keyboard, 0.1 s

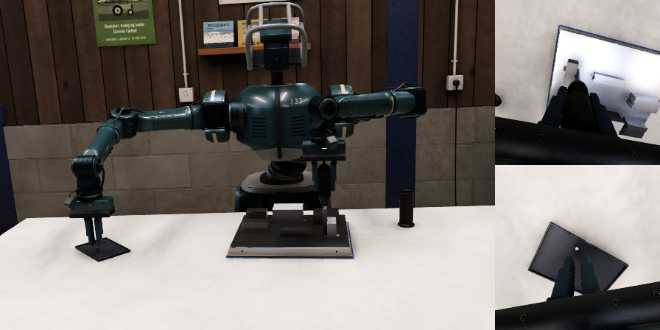R -442 481 1322, 0 100 0, -100 0 10, 11. L 187 354 1308, 0 100 0, -99 0 13, 33. Base. Camera 1279, -1 21 98, 100 5 0

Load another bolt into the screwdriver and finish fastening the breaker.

L> x18
